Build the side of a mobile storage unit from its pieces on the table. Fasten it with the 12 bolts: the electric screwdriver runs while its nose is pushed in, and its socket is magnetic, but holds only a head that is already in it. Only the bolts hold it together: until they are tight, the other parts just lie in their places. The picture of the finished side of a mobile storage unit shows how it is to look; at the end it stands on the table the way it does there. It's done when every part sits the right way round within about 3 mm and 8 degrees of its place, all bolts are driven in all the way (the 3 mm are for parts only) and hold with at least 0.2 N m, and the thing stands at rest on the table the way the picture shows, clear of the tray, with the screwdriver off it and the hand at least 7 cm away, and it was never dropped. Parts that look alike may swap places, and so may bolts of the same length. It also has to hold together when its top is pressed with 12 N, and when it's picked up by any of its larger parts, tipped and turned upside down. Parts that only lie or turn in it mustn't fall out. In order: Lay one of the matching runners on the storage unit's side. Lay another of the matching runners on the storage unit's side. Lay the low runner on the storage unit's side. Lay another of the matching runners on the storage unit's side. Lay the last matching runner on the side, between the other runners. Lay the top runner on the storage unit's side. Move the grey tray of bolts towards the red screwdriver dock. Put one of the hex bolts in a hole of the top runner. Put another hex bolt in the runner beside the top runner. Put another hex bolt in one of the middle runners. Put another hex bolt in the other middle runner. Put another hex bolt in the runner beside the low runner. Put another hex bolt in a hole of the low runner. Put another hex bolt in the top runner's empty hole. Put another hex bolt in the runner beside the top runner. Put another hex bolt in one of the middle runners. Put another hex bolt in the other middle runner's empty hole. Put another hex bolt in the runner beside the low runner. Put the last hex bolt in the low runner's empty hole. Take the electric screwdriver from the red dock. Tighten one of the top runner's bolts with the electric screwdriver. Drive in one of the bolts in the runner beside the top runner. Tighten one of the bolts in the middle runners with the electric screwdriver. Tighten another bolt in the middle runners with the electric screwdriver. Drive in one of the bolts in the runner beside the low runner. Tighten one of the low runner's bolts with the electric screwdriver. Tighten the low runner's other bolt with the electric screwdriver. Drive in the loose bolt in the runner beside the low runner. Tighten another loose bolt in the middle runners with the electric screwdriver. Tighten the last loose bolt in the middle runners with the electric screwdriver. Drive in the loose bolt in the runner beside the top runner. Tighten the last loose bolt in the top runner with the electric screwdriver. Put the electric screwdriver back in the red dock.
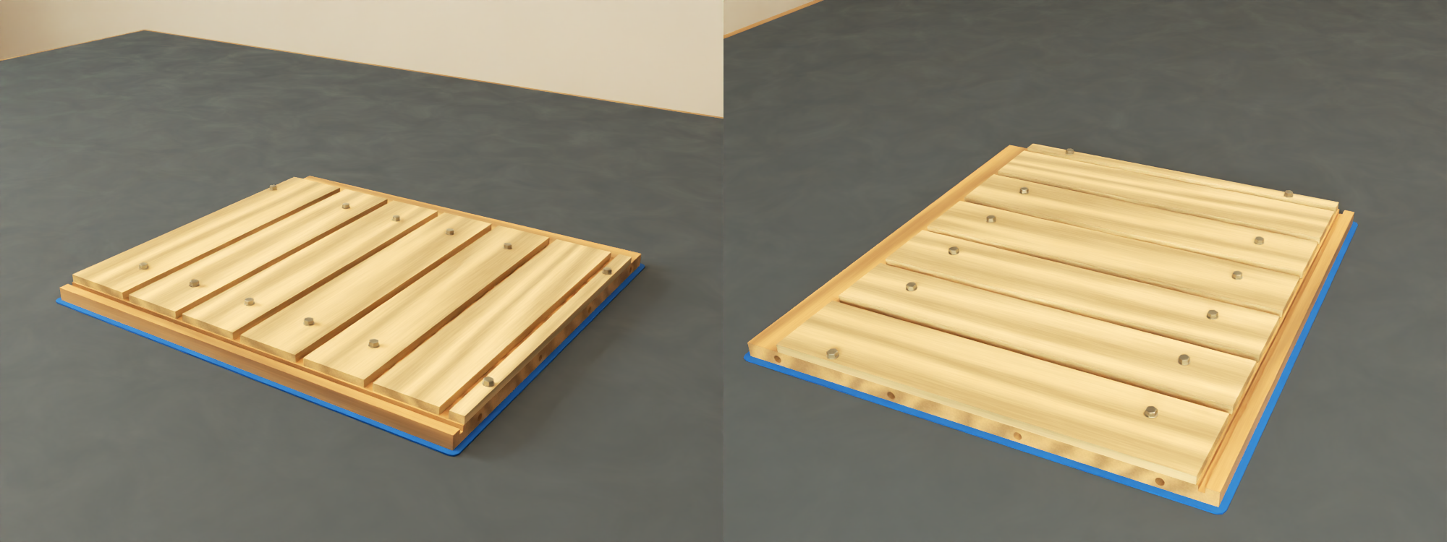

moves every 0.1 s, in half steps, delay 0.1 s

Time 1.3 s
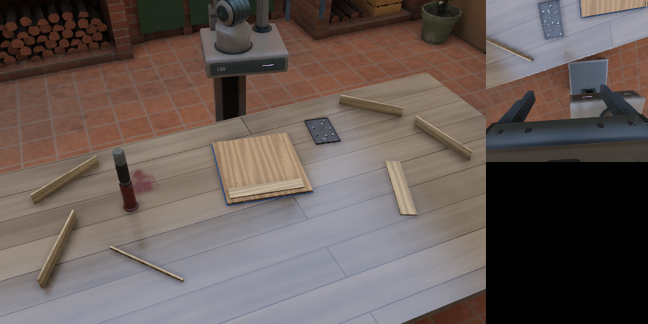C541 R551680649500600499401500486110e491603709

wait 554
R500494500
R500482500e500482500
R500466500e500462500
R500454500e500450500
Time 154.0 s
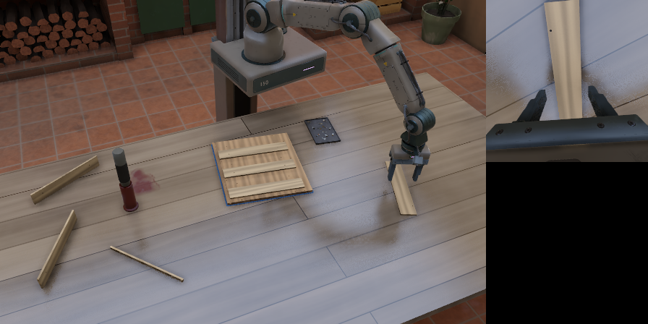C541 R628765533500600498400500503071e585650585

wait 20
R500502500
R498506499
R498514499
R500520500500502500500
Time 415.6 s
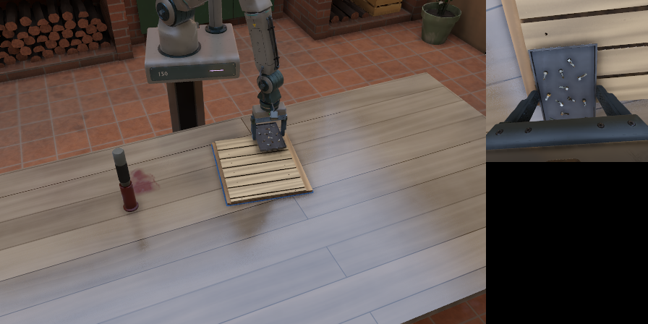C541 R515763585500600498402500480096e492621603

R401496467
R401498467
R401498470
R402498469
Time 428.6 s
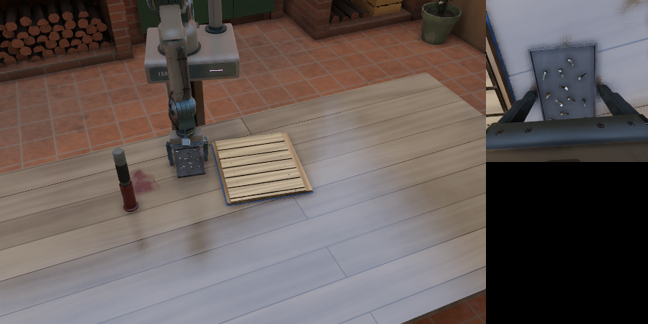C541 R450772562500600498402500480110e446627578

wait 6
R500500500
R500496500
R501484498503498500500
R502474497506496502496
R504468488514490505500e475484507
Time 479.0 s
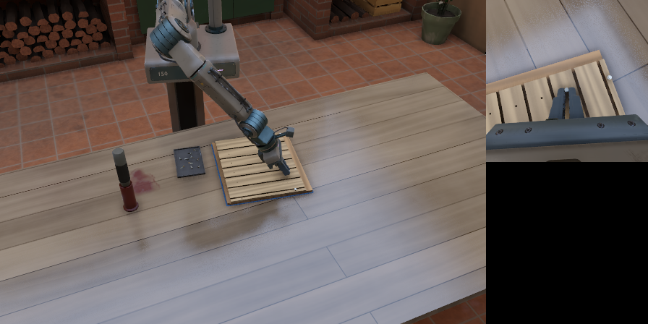C541 R535766541551586500498500400006e446656568

R500502500
R498502499
hold
R499504502
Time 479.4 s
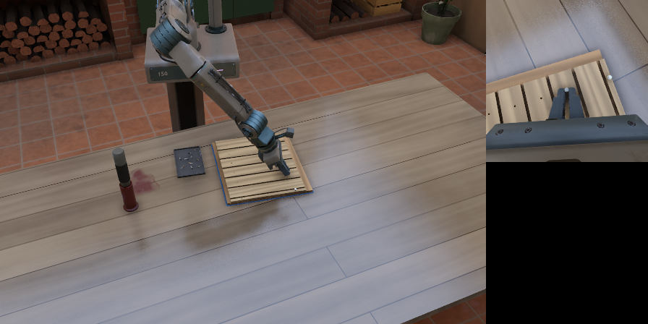C541 R535766541551586499498500400006e446656568

hold
hold
hold
hold
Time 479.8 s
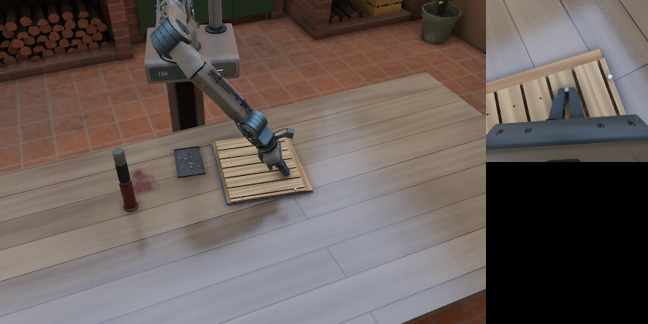C541 R535767541551586499498500400006e446657568

hold
hold
hold
hold
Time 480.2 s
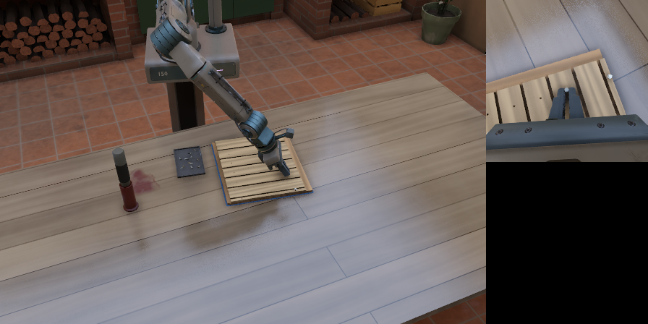C541 R535767541551586499498500400006e446656568

hold
hold
hold
hold
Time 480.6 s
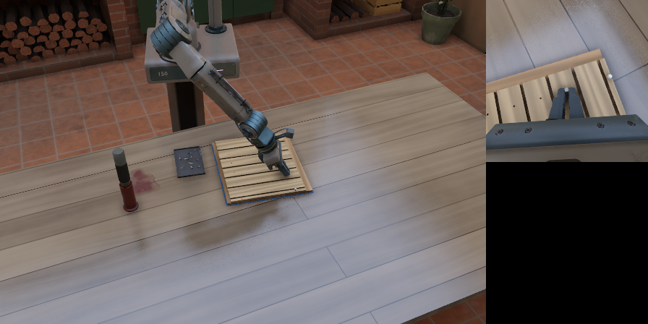C541 R535767541551586499498500400006e446656568

hold
hold
R499500502500500500504
hold
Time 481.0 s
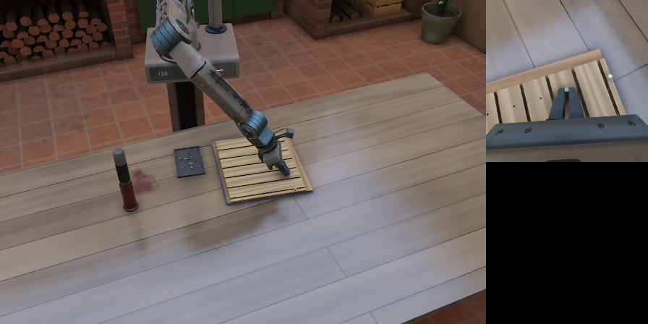C541 R535767541551586499498500400010e446656568

hold
hold
hold
hold
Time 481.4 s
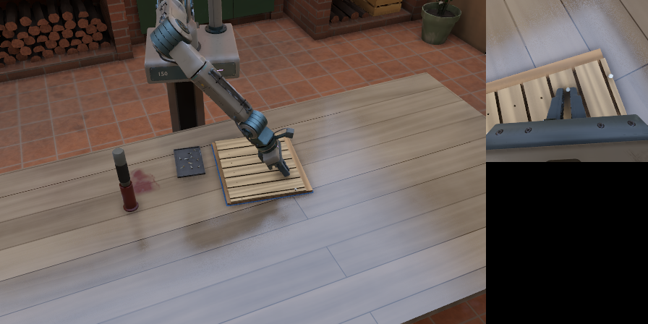C541 R535767541551586499498500400010e446656568

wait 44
R500498500
R497496500
R489488502501498506500
R476478503501494513500
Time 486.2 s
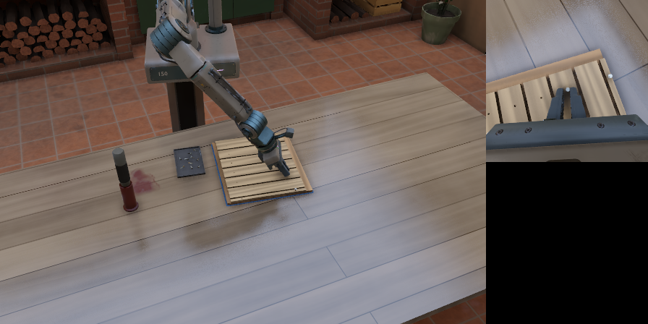C541 R535766541550586499498500400010e446655568

R453474508498490523500
R424476518498486535500
R406480522498480545500e518434523
R396488523496478551500
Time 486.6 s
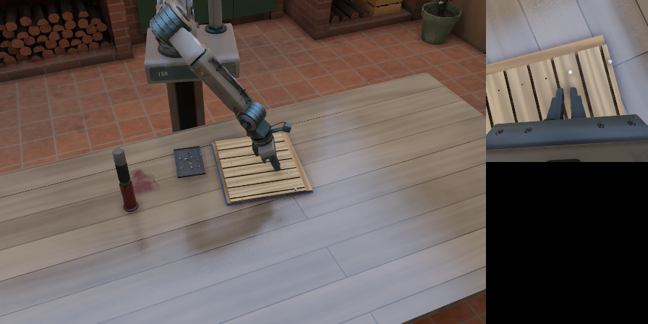C541 R522761544532595502507500400010e448642572

R391494524492478553500
R387496526489478554500e546446532
R387498526487478554500
R387500522485478553500
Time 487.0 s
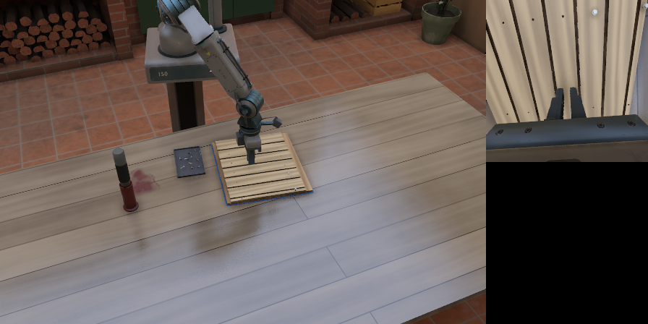C541 R499759549493600498524499403010e458630579

R387502519483478552500e561478528
R385502518483478552500
R388506517480480550500
R394512516478480548500
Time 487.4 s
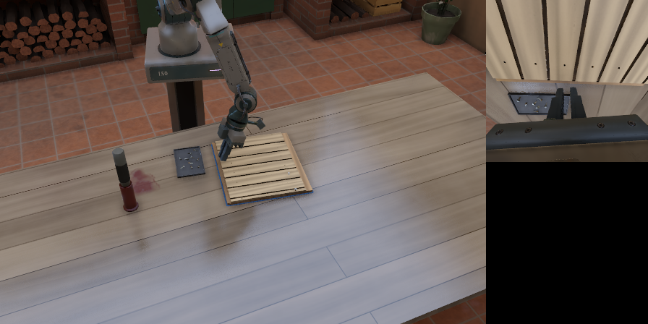C541 R474760553459589482540499408010e471628584

R403518513479480544500
R417526510479482537500e561558503
R441524508483488527500
R465516505491492516500
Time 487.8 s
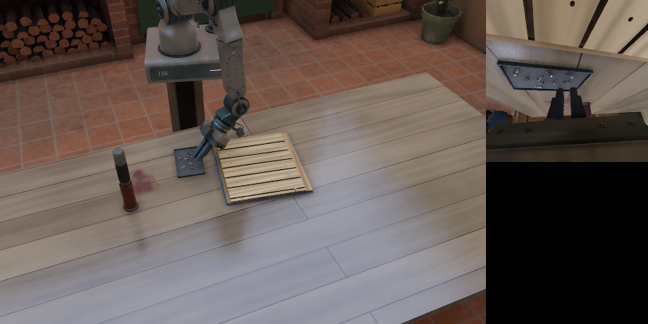C541 R455764555439570463552499414010e484638586

R483508503495496507500
R494502501498498503500
hold
hold
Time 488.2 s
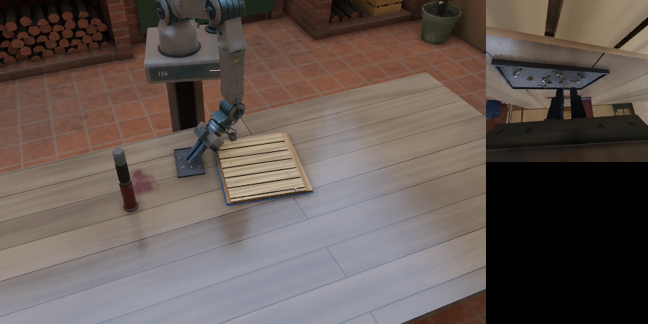C541 R452765556437565459554499416010e486640586

hold
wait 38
R499500502
R496502499
R491504496
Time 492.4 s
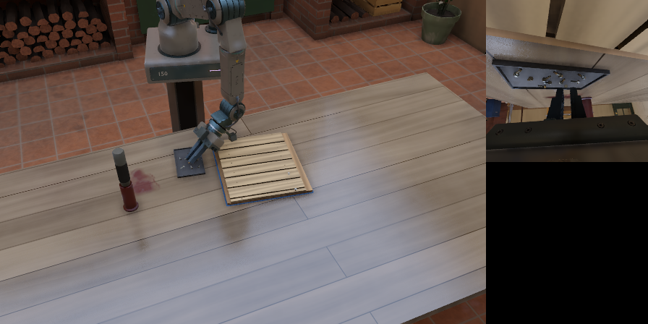C541 R451766556436565459554499416010e485640586

R485504494500498500500
R483506493500496500500
R483506493500496500500
R486506492
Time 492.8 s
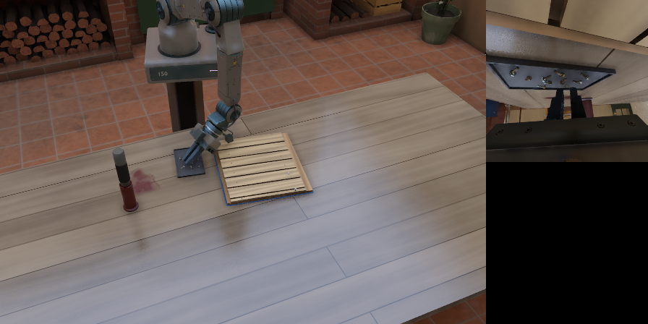C541 R448767554437565457556499417010e484641585

R489506492500498500500
R492506494
R495504497
R497504498
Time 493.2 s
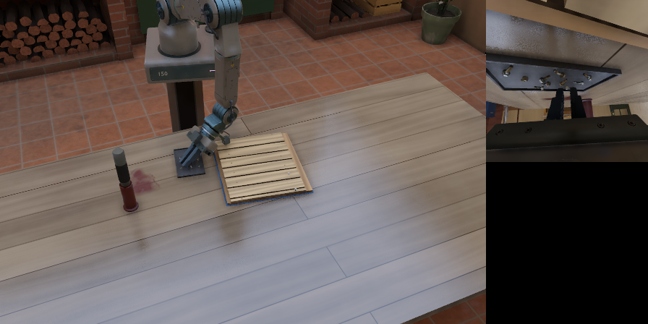C541 R446768553438565457556499417010e484643584

R498504499
R500504497
R500504497
hold
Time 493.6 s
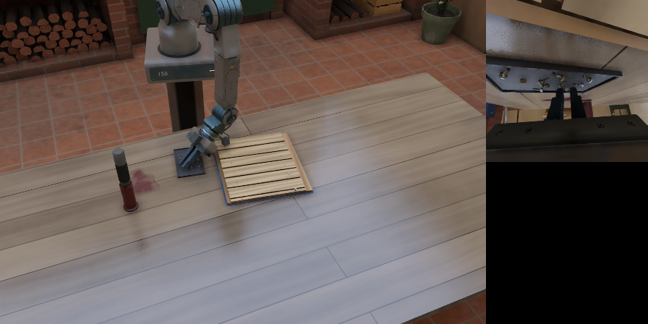C541 R446769553438565457556499417010e484643583

R497502500
R496504502500500500496
hold
R499504502501500498497
hold
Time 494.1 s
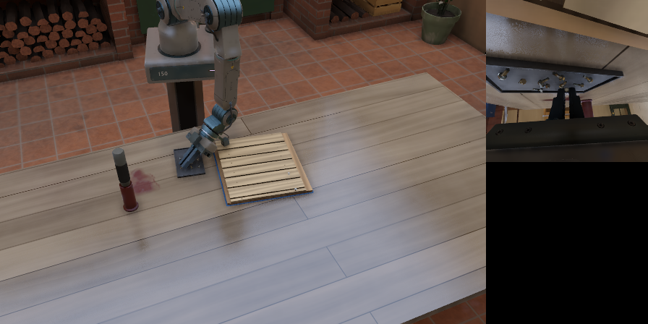C541 R446769553438565456557499418006e484644583

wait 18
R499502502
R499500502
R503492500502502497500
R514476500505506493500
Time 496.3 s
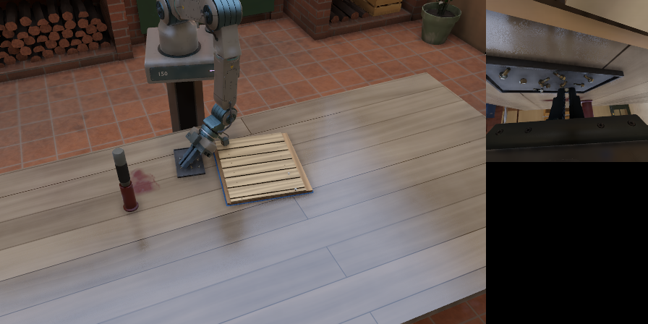C541 R446768553438566457556499417006e483642583

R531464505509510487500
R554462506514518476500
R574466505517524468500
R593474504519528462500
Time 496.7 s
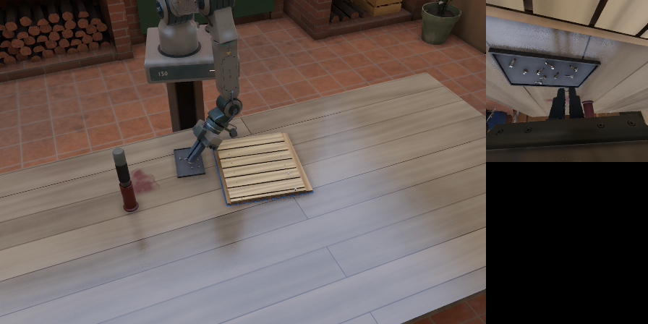C541 R457761554446579471545499411007e475629586

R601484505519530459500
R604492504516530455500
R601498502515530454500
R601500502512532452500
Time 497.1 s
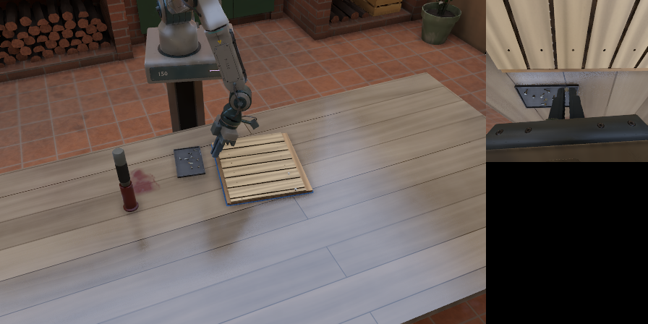C541 R479758555469595492524499403006e464625583

R601502502509532452500e446512477
R605504500507532451500
R606508498503532451500
R608508499500532451500
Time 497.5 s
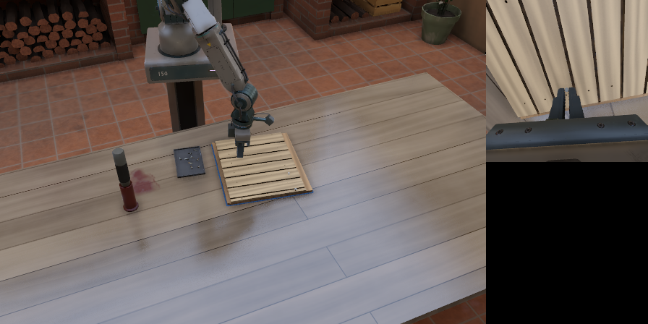C541 R501759555503600499500499400006e455628579

R612506500497530452500
R610506496494530452500
R601510495493530454500
R581516496493526461500
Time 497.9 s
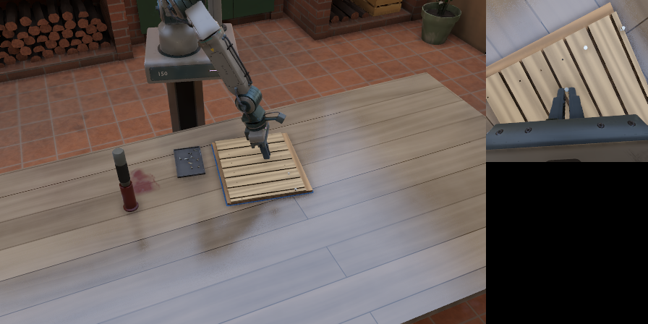C541 R524760554536593491477500403006e460631579

R559520495493518471500
R536518498495510482500
R516514499497506493500
R503508502
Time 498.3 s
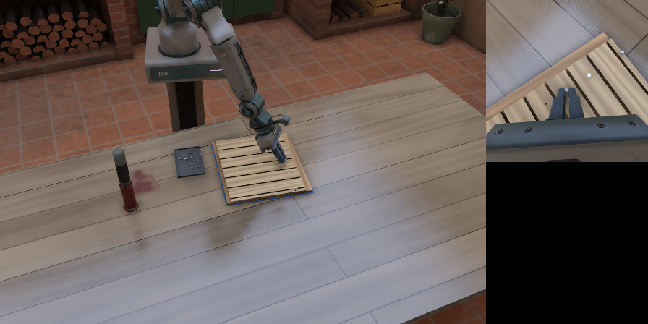C541 R533764553548586484468500405006e470634580

R500504503
hold
hold
hold
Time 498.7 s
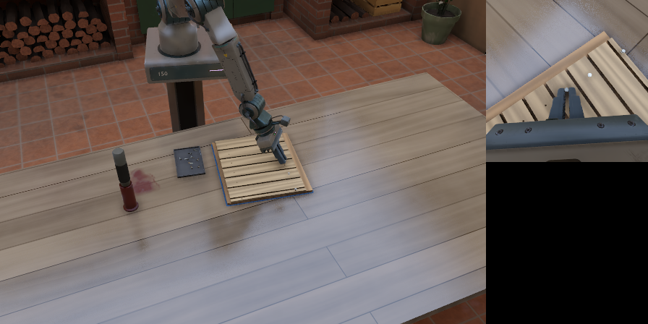C541 R533764553548586484468500405006e471634581

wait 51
R499502502
R497504500
R497506500
R501504498
R501502498
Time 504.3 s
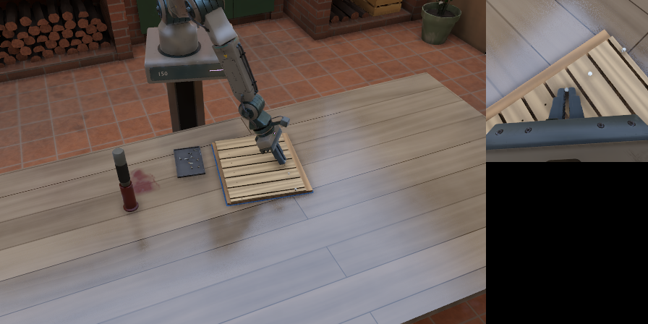C541 R532765553548586484468500405006e471635581

R500502500
R497504500
hold
R500502500
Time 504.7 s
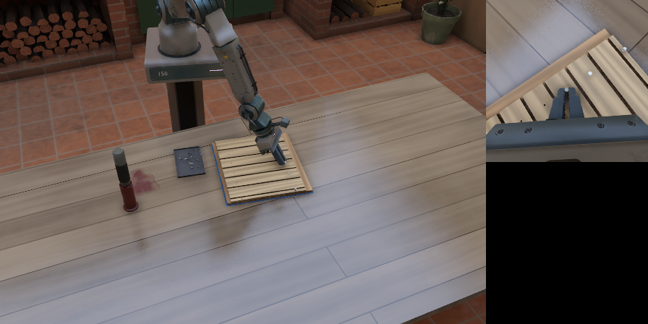C541 R532766553548586484468500405006e471635580

hold
hold
R501504498
hold
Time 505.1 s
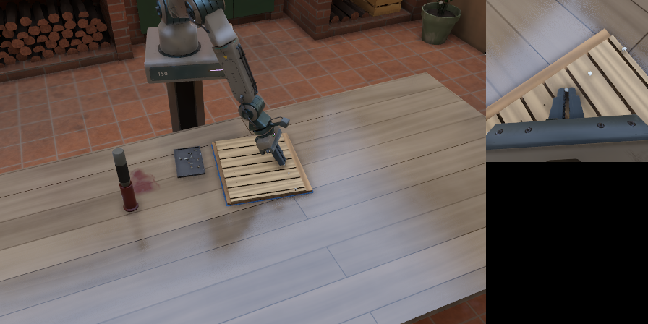C541 R532766553548586484468500405006e471635580

R500506500
hold
R502506501500500500500
hold
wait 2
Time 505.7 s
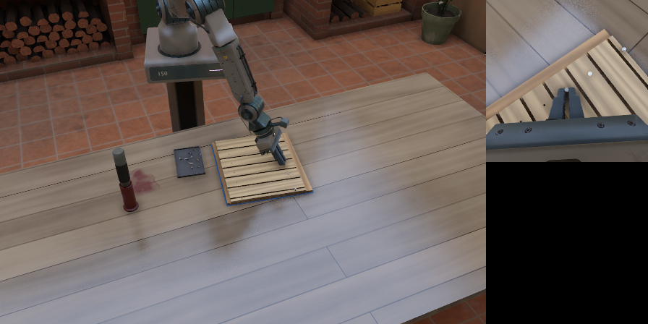C541 R532766553548586484468500405006e471636580

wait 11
R502504501
R500502500
R502500501
hold
R502500501
hold
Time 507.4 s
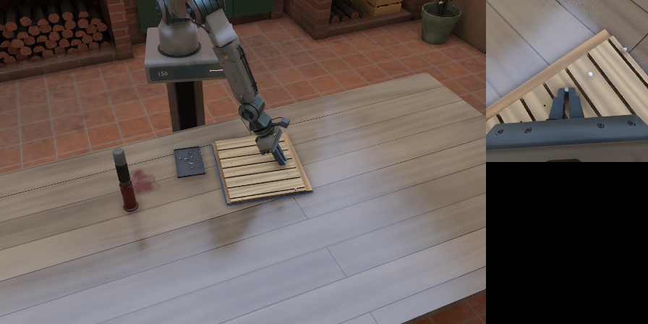C541 R533766553548586484468500405006e471636580

R502502501
hold
hold
R502504501
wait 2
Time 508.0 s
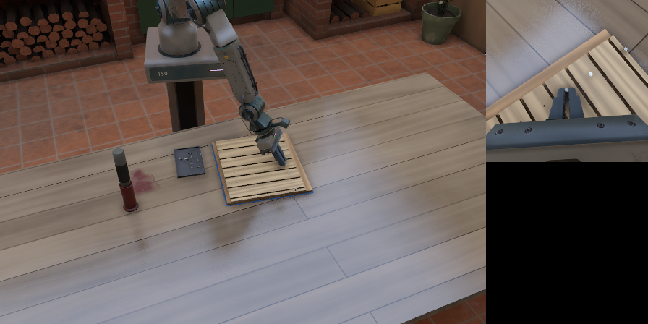C541 R533767553548586484468500405006e472636581

hold
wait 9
R502500501501500498504
hold
hold
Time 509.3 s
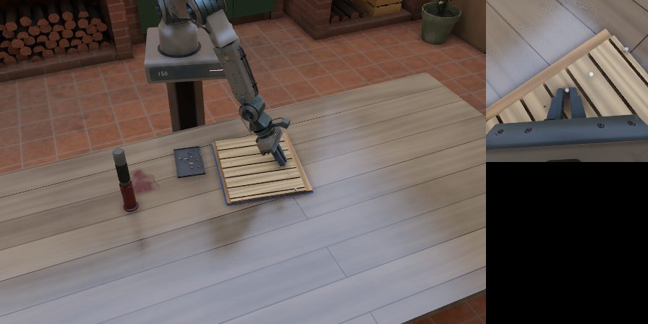C541 R533767553548586484468501405010e472636580

hold
hold
hold
hold
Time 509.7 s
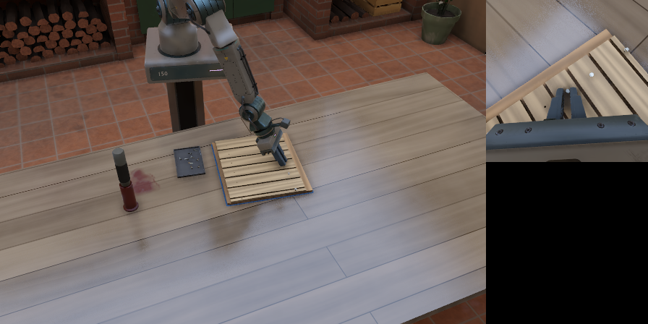C541 R533767553548586484468501405010e471636580

hold
hold
hold
hold
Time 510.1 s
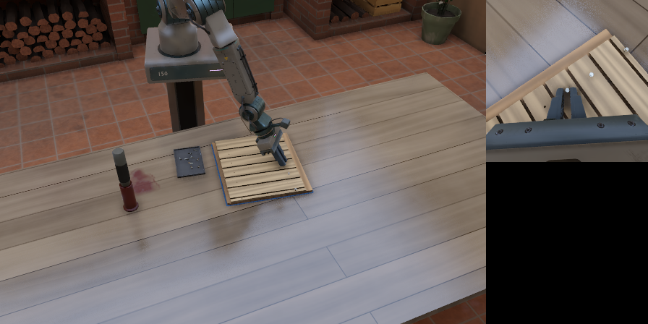C541 R533767553548586484468501405010e471636580

hold
hold
hold
hold
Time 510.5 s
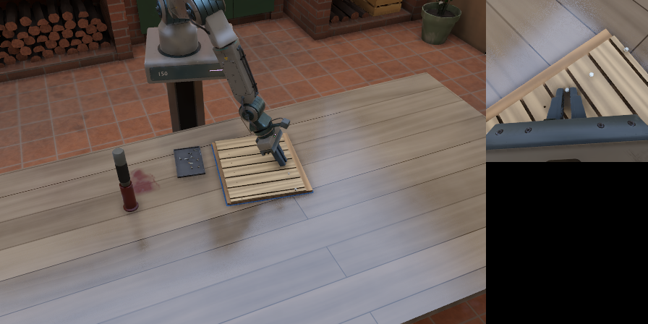C541 R533767553548586484468501405010e471636580

hold
hold
hold
hold
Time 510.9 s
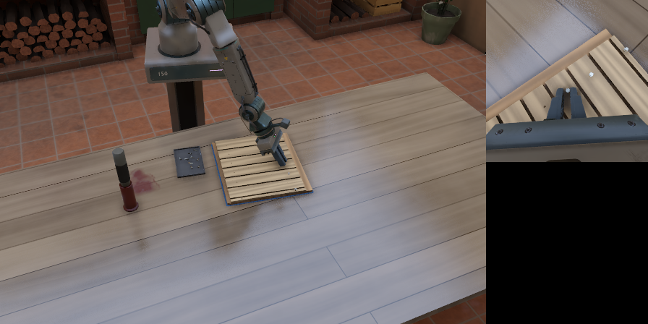C541 R533767553548586484468501405010e471636580

hold
hold
hold
hold
